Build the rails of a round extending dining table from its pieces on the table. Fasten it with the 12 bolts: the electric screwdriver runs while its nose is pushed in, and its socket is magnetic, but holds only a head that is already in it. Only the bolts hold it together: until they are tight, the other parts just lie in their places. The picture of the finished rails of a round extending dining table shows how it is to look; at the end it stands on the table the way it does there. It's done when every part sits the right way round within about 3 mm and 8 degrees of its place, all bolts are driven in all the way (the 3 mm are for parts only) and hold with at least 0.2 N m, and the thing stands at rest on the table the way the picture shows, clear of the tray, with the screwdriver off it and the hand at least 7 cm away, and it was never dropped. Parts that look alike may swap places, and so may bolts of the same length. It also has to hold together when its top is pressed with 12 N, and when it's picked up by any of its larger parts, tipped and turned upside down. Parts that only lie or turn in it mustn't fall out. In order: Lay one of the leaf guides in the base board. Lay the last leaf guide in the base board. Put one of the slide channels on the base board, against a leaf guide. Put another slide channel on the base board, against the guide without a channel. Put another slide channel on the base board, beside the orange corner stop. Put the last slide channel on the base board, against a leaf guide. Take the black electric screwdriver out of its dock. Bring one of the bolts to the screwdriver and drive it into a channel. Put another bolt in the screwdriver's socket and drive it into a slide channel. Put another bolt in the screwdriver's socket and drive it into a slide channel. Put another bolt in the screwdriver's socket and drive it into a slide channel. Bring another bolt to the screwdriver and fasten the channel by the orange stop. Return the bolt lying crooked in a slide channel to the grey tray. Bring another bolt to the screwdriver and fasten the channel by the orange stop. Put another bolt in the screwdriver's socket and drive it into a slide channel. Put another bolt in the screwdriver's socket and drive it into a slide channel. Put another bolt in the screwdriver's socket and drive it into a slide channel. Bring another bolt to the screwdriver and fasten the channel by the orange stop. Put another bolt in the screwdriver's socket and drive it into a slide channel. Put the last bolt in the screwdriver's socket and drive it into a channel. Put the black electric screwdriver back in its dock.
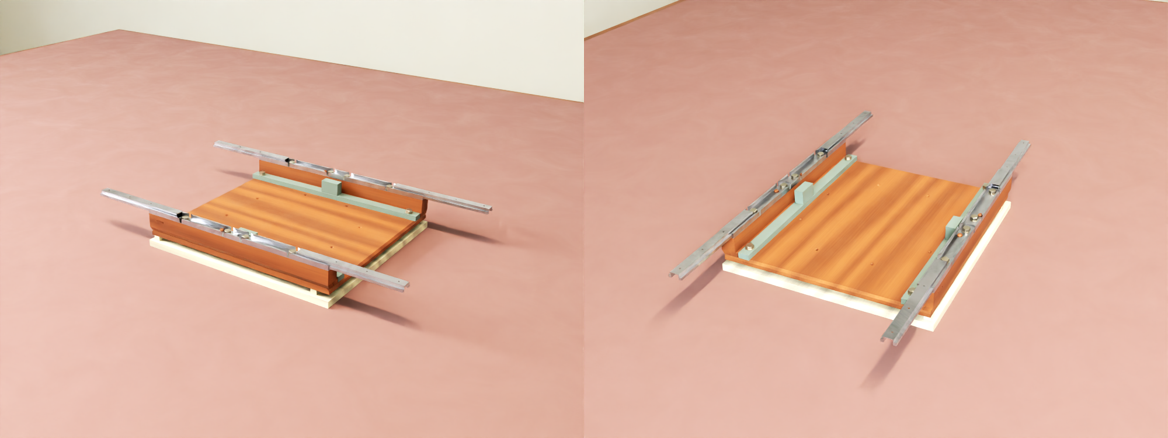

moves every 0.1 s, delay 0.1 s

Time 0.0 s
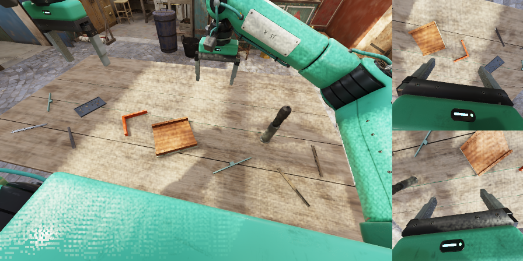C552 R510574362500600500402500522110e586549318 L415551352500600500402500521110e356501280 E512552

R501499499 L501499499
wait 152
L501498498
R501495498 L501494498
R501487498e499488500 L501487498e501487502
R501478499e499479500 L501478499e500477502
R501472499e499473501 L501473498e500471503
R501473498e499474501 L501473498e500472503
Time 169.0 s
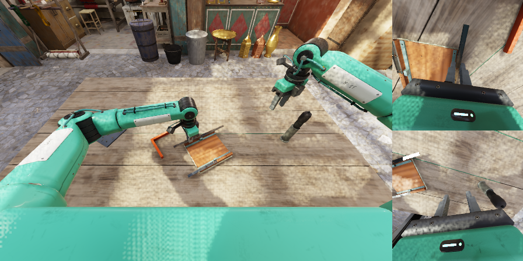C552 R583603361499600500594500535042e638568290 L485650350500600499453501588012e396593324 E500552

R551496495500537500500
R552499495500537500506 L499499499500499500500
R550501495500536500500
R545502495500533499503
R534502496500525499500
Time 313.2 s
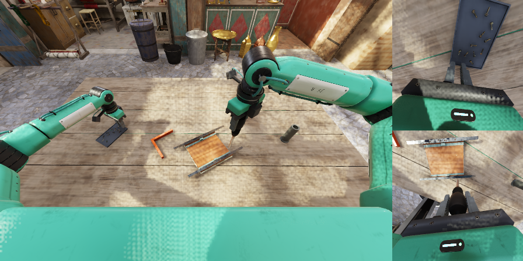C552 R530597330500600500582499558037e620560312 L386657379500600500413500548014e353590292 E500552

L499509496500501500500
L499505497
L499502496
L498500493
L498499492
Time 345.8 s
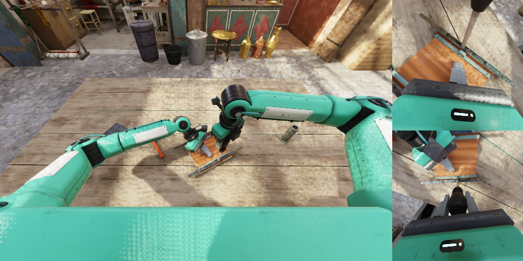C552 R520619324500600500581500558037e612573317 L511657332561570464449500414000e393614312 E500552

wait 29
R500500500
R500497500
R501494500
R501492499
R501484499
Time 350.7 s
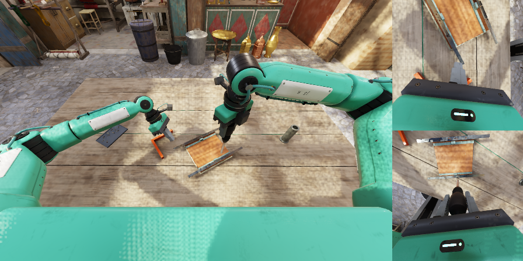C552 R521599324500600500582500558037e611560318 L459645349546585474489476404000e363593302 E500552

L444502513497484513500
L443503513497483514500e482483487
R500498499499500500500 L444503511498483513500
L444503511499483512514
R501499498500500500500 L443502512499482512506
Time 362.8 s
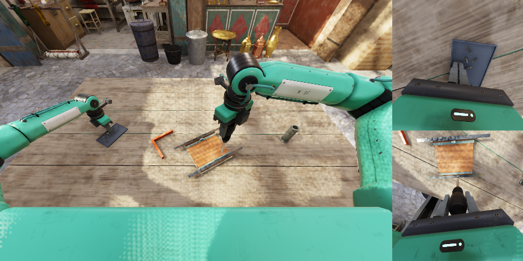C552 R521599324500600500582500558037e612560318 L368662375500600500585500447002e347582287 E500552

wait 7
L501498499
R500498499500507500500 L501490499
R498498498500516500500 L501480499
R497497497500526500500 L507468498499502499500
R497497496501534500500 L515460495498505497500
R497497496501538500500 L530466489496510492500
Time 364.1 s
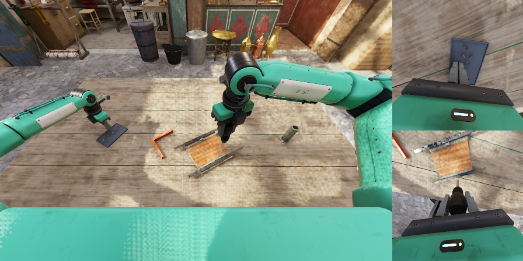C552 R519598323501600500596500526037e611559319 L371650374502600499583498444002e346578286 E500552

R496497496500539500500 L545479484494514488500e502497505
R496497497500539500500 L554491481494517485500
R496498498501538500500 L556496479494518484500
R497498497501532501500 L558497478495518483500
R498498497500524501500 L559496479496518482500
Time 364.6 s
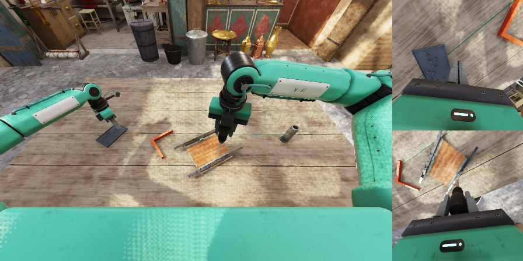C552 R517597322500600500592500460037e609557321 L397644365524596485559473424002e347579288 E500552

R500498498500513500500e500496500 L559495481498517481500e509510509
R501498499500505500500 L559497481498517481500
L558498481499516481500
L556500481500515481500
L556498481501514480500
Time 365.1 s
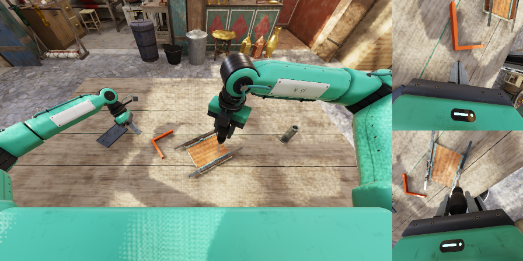C552 R517598322500600500586500449037e608556321 L424644356546584472526457413002e350585291 E500552

L558497481502514479500
L557496480503514479500e515520509
L556495479503513479500
L554494480503511479500
L556494481504511478500
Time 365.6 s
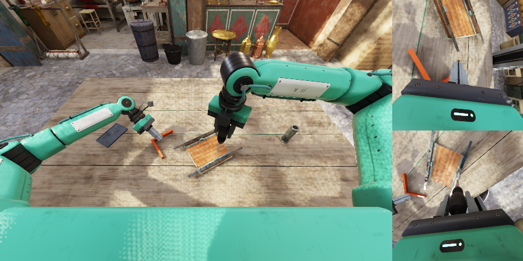C552 R517598322500600500586500449037e608556321 L453642345566564461487458410002e357595295 E500552

L556495483505510477500
L554496484506509478500
L554495483506508478500
L554494482506507477500e530530503
L553494482506506477500
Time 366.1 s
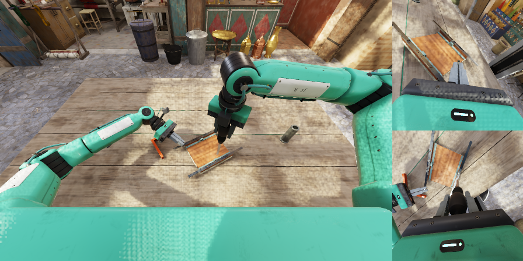C552 R517598322500600500586500449037e608556321 L482640337580538453458478412002e370611297 E500552

L550495483507504480500
L544497483505502485500
L537500483503501490500
L532503482502501495500
L529505482
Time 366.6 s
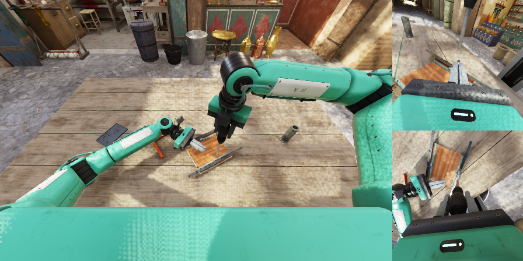C552 R517598322500600500586500450037e608556321 L505639328585519451450499413002e385625296 E500552

L525505485
L520504487
L514502491
L507500495
hold
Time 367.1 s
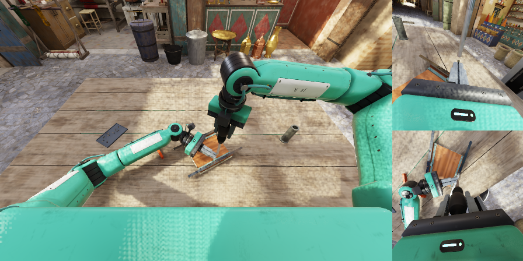C552 R517598322500600500586500450037e608556321 L516641321585519450450500414002e392629297 E500552

hold
hold
hold
L500499499
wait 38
L500499499500500499500
L500496500
L501492500500500499500
L501492500
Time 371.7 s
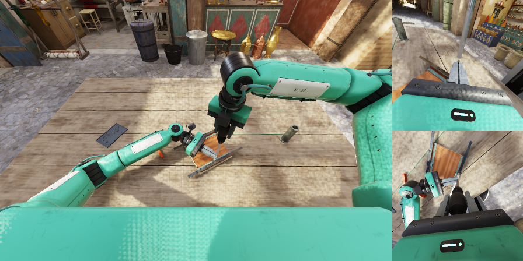C552 R517598322500600500586500450037e608556321 L516640321585518450450500414002e393629296 E500552

L500495500
L499498499
hold
L500499498
hold
L501499499
L501499500
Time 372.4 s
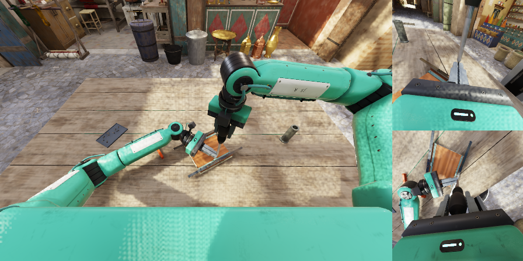C552 R517598322500600500586500449037e608556321 L517638321585518450450500414002e392629297 E500552

hold
L499498499
hold
hold
hold
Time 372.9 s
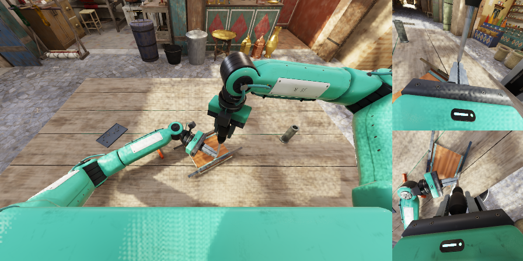C552 R517598322500600500586500450037e608556321 L517638321585518450450500414002e392629297 E500552

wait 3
R499499498500493500500
R499499498500482500500
R500499498500475500500
R500499499500474500500
R500499499500474500500
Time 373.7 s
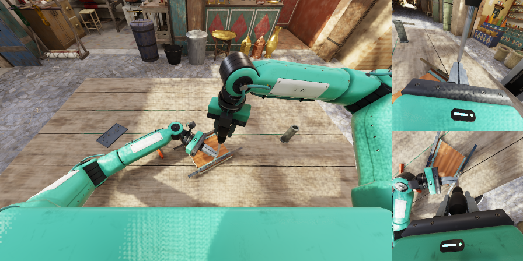C552 R516598322500600500595500470037e608557321 L517638321585518450450500414002e393629297 E500552

R499499499500474500500
R499499499500474500500
R499499499500475500500
R500499498500474500500
R500499498500474500500
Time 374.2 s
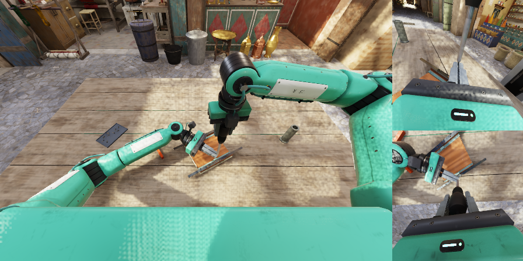C552 R516598322500600500599500516037e607558321 L517638321585518450450500414002e393629297 E500552

R499498498499474500500
R499498499499474500500
R500498499500481500500
R500498499
hold
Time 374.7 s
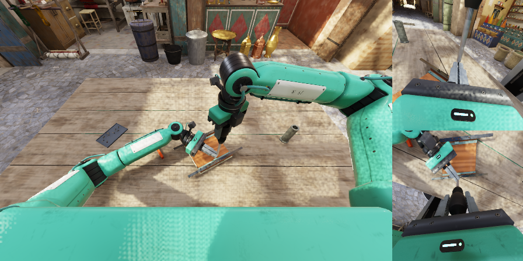C552 R516598322500600500582500557037e607560321 L517638321585517450450500414002e393629297 E500552

hold
hold
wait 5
L500499499500500500514
L500500499500500500509
hold
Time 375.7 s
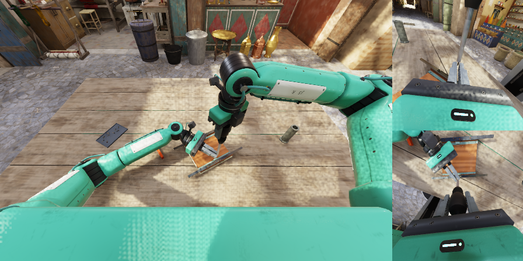C552 R516598322500600500582500558037e607560321 L517638321585517450450500414015e393629297 E500552

hold
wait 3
L494498502
L484497507500500500503
L477501505503500505500e481486504
Re501497499 L476507495509500514493
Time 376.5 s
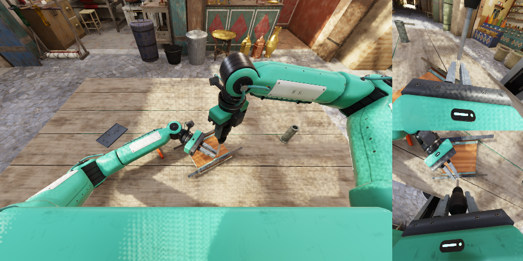C552 R516598322500600500582500558037e607560321 L514638323585518450450500414014e391628297 E500552

R500503499 L479512484513500523500e472469512
R500511498e502506499 L483515476515500527495
R501522498 L486517475515500526500
R500527500 L487513479514500523500
R500529498 L491517484509500516500
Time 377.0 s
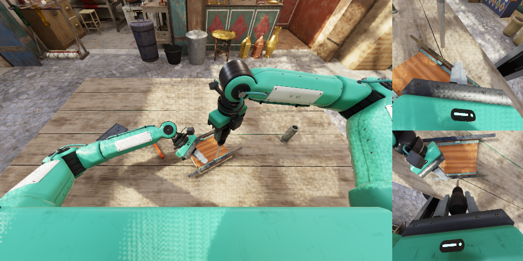C552 R516605322500600500582500558037e608565320 L503646314568561461450501414000e378611304 E500552

R500521499 L497517493504500508500
R500512499 L500515497
R500506499 L500512498
L500508499
hold
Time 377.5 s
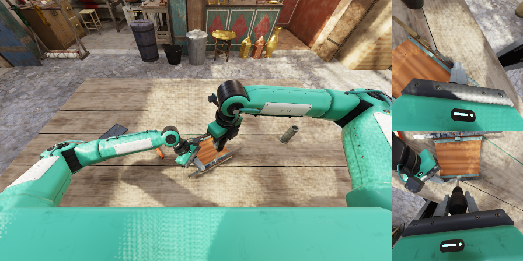C552 R516614322500600500582500558037e608569320 L502652312562570465450500414000e379611304 E500552

R500499500
hold
hold
hold
hold
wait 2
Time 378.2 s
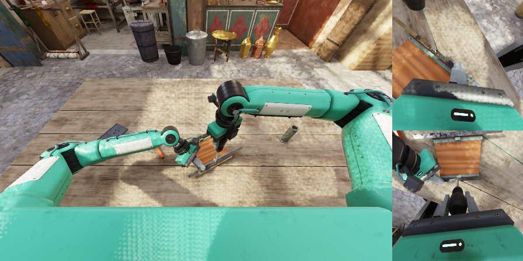C552 R516614322500600500582500558037e608569320 L502652312562570464450501414000e379612305 E500552

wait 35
R500500500
R500502499499500500500
R500503499
hold
R499499499
hold
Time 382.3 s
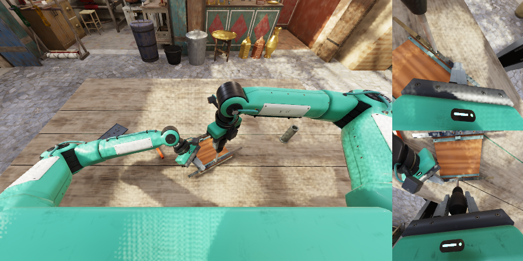C552 R516615322500600499582500558037e608570320 L502652312562570464450501414000e379612305 E500552

R499500499
R500501499
R501500499
R502500499
R502500500
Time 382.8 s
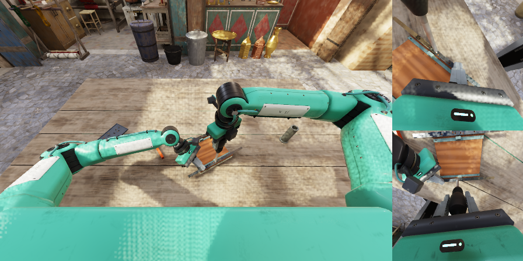C552 R516615322500600500582501558037e609570320 L502652312562570464450501414000e379612305 E500552

R501501501
hold
R499501501
R499500500
R499500500
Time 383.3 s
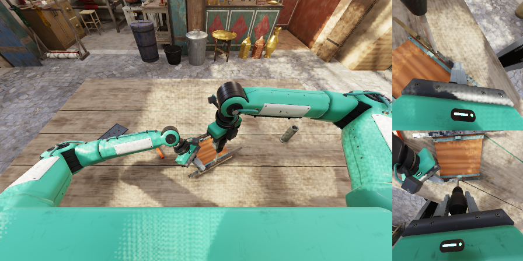C552 R516616322500600499582501558037e609570320 L502652312562570464450501414000e379612305 E500552

R499501499
R499499498
R500499497
R501499498
R502500499
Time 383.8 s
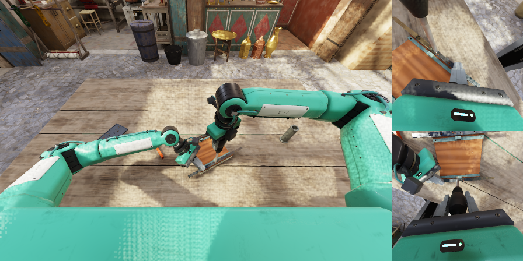C552 R516616322500600500582500558037e608570320 L502652312562570464450501414000e379612305 E500552

R502500500
R501500500
R499500500
hold
hold
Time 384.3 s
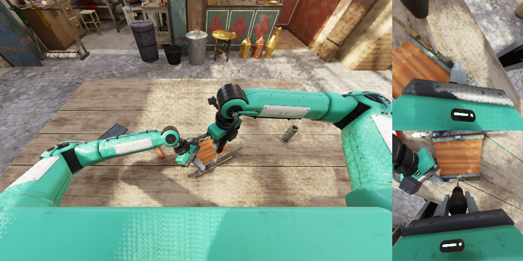C552 R516617322500600499582501558037e609571320 L502652312562570464450501414000e379612305 E500552

hold
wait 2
Re495529498
R500501500
R500505499
R500504499
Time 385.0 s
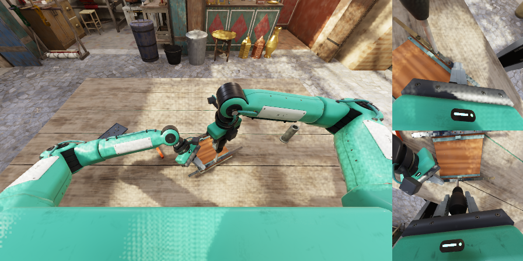C552 R516616322500600500582500558037e607577319 L502651312562570464450501414000e379611305 E500552

hold
hold
hold
R501503499
R501504499
hold
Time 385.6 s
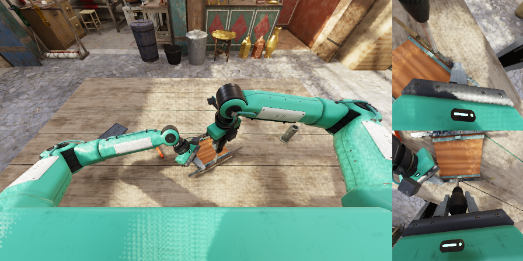C552 R516617322500600500582500558037e608578319 L502651312562570464450501414000e379611305 E500552

hold
R500503499
hold
R500504499
hold
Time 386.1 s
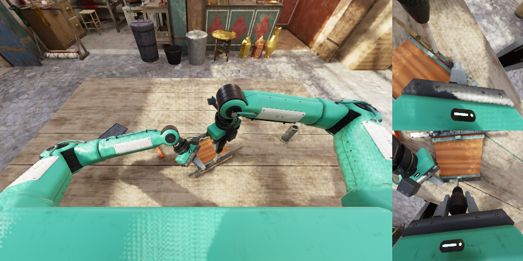C552 R516617322500600500582500558037e608578319 L502651312562570464450501414000e379611305 E500552

hold
hold
hold
hold
R500504499
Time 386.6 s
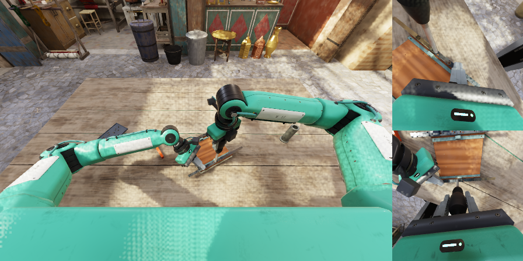C552 R516617322500600500582500558037e607578319 L502651312562570464450501414000e379611305 E500552

hold
hold
hold
hold
hold
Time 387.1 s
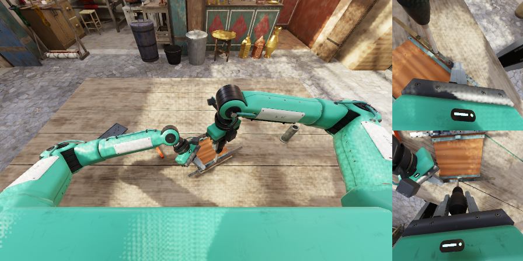C552 R516617322500600500582500558037e607578319 L502651312562570464450501414000e379611305 E500552

R501504499
hold
hold
hold
hold
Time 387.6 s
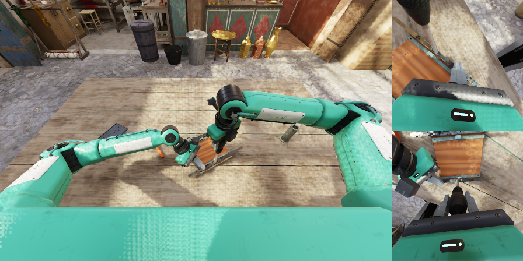C552 R516618322500600500582500558037e608578319 L502651312562570464450501414000e379611305 E500552

R500504499
hold
hold
hold
hold
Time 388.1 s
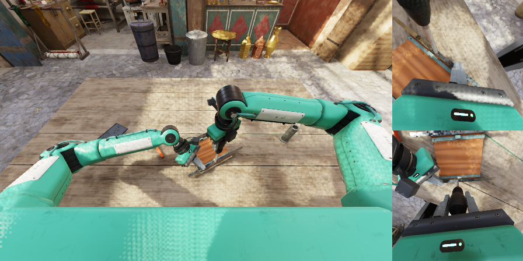C552 R516618322500600500582500558037e608578319 L502651312562570464450501414000e379611305 E500552

hold
hold
R500504499
hold
hold
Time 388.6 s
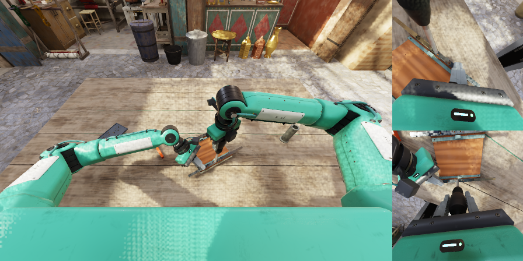C552 R516618322500600500582500558037e608578319 L502651312562570464450501414000e379611305 E500552

hold
hold
hold
hold
R501504499
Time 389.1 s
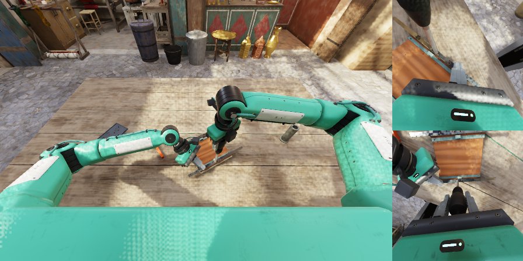C552 R516618322500600500582500558037e607578319 L502651312562570464450501414000e379611305 E500552

hold
hold
hold
R500503499
hold
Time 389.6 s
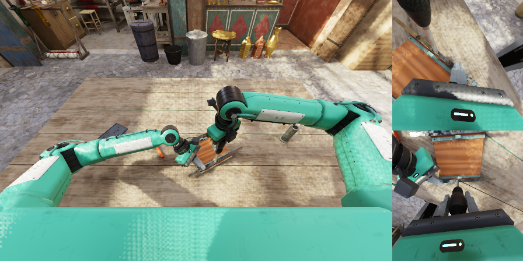C552 R516618322500600500581500558037e608579319 L502651312562570464450501414000e379611305 E500552

hold
hold
Re494532494
hold
hold
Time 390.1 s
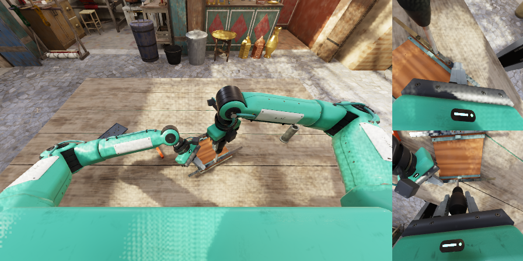C552 R516618322500600500581500558037e606586318 L502651312562570464450501414000e379611305 E500552

hold
hold
hold
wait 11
R501500500
R501496500e502490502
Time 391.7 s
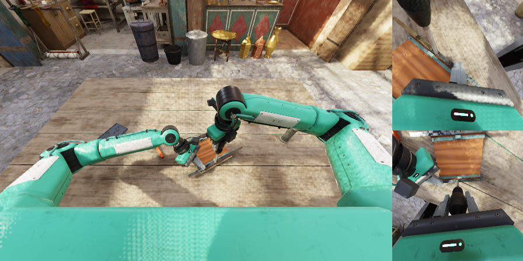C552 R516618322500600500581500558037e606586318 L502651312562570464450501414000e379611305 E500552

R501493500e502484503
R500491499e501482504
R500483499e501476506
R500477498e501468507 L500507498
R500468499e502458506 L500500498500500501500e500498501
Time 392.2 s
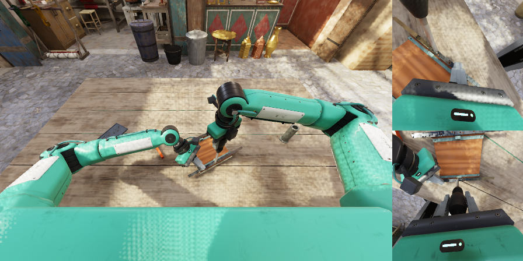C552 R516613322500600500582500558037e607574320 L502651312562570464450501414000e379611305 E500552

R500463498e500457505 L499491499500500500500
R500466498e500462503 L491479504e492487501
R500476498500499499500e500469501 L480472510
R499485499 L467471517502500500500
R499497498500500500500 L457480519502501502500
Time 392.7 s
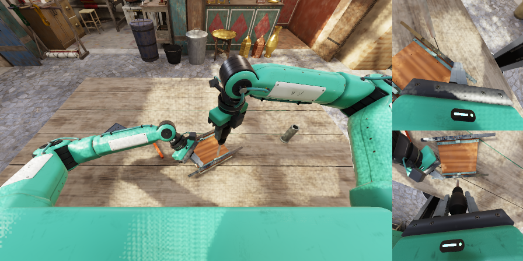C552 R516599322500600500581500558037e607559321 L498644314562570465450501413000e375607305 E500552

L449488520504503504500
L447497518507504506514
L445504517508504507507
L445506517508505508500
L443506517508505508500
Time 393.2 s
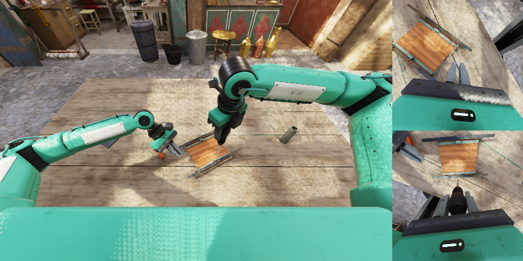C552 R516600321500600499581500558037e608559321 L469641325554578469445505417005e357595295 E500552

L443506516508505508504
L443506517508505508500
L445505518508505508503
R501498499 L445505518508505508500
L443505518508506509500
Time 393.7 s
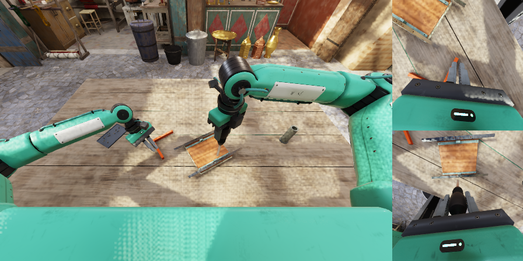C552 R516600322501600499581500558037e608559321 L439644335540589478437509423007e347586285 E500552

L443506517507506509500
L444506516507505509503
L445505516507505509500
L445504517507506509500
L445503517507506509500
